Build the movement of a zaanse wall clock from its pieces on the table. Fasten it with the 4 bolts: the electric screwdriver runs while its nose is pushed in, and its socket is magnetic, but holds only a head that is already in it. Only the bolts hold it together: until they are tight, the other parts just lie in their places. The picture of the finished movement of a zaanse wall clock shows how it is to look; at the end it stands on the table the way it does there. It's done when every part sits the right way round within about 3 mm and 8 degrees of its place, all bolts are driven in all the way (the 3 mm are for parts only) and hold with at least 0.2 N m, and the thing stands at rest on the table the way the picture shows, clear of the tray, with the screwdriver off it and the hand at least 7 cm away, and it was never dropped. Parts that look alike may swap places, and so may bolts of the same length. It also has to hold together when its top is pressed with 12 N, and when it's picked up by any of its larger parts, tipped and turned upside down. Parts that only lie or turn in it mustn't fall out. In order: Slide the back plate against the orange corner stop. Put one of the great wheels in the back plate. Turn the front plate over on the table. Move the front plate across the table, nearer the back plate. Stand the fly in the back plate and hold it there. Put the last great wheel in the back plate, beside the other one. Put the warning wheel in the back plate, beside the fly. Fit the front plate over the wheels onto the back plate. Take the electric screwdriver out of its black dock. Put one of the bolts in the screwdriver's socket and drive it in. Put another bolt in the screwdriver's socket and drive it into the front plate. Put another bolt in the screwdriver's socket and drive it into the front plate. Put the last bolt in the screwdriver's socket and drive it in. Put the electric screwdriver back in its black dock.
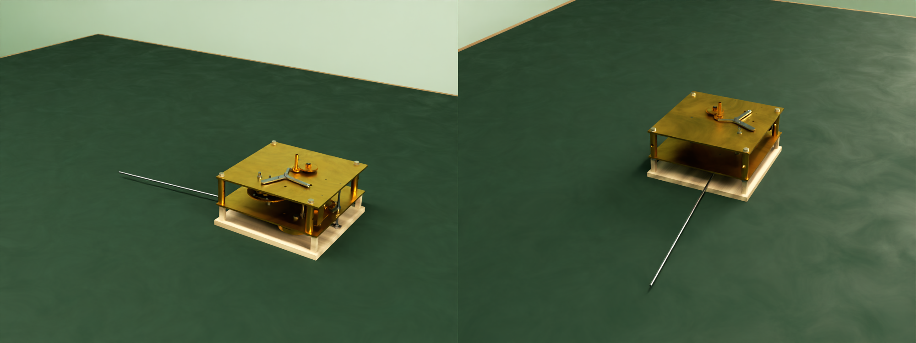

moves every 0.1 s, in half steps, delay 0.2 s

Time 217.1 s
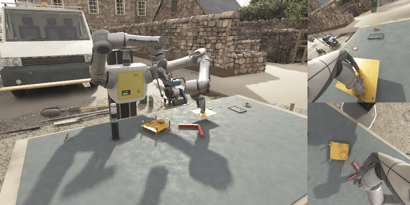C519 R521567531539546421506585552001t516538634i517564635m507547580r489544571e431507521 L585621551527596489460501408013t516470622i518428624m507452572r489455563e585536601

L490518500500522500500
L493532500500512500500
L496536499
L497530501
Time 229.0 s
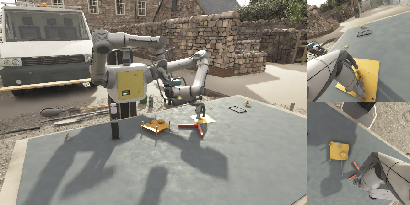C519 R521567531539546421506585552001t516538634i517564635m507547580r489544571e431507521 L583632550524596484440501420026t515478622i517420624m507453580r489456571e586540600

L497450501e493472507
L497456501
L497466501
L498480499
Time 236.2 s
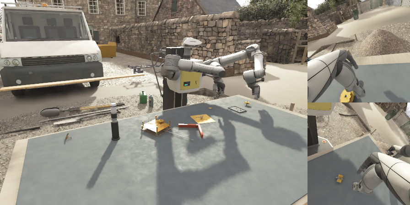C519 R621613598491598482575519563018t515527634i517574635m507547580r489544571e530542562 L710620614524596484439501420026t515478622i517420624m507453580r489456571e712533668

R478536497513518492500
R488518499506510494500
R496506502502504497500
hold
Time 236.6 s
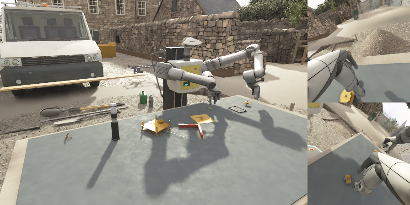C519 R616623598498600496586504550018t515527634i517574635m507547580r489544571e516553560 L710619614524596484439501420026t515478622i517420624m507453580r489456571e712533668

hold
hold
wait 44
R498502503
R497506508500498500500
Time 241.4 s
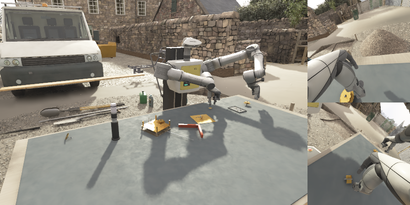C519 R616623598498600497587503550018t515527634i517574635m507547580r489544571e514554560 L710620614524596484439501420026t515478622i517420624m507453580r489456571e712533668

R496514514500494500500
R495522518501490498500
R495524518501490498500
R496522514500492500500
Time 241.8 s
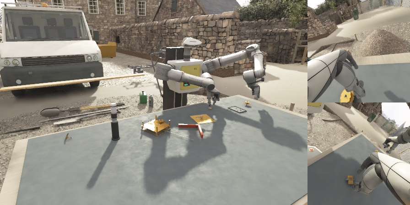C519 R615626600499600497585503552018t515527634i517574635m507547580r489544571e515555560 L710620614524596484439501420026t515478622i517420624m507453580r489456571e712533668

R496516509
R498508503
hold
hold
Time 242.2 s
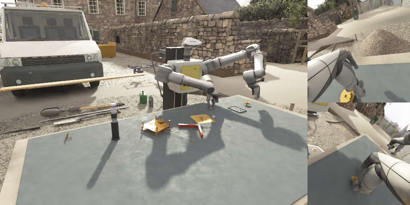C519 R615630602499600497583503556018t515527634i517574635m507547580r489544571e516558559 L710620614524596484439501420026t515478622i517420624m507453580r489456571e712533668

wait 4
R499500502
R498502503
R499506504
R501506503
R499506502
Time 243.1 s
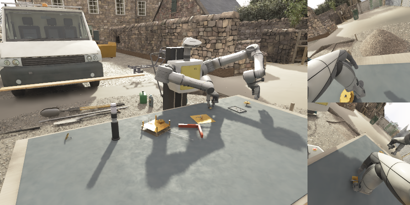C519 R615630602499600497583503556018t515527634i517574635m507547580r489544571e516559559 L710620614524596484439501420026t515478622i517420624m507453580r489456571e712533668

hold
hold
hold
hold
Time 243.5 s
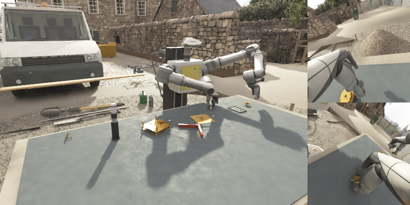C519 R615632602499600497583503556018t515526634i517574635m507547580r489544571e516559559 L710620614524596484439501420026t515478622i517420624m507453580r489456571e712533668

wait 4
R499500502
R499502502
R499504502
hold
hold
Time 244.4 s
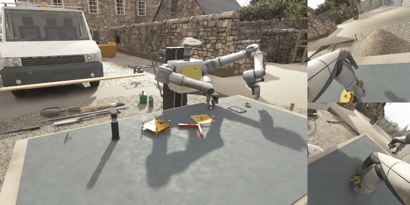C519 R615632602499600497583503556018t515526634i517574635m507547580r489544571e516559559 L710620614524596484439501420026t515478622i517420624m507453580r489456571e712533668

hold
hold
hold
Rt500501500
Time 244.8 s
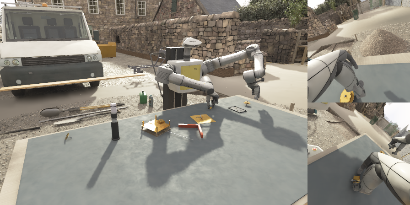C519 R615632602499600497583502556018t515526634i517574635m507547580r489544571e516560559 L710620614524596484439501420026t515478622i517420624m507453580r489456571e712533668

R499502502t501504500i500497500
Ri500498500
Rt501507499i501494499m500500498r500500498
Rt501511498i501489498m500500496r500500497
Rt500510498r500500497
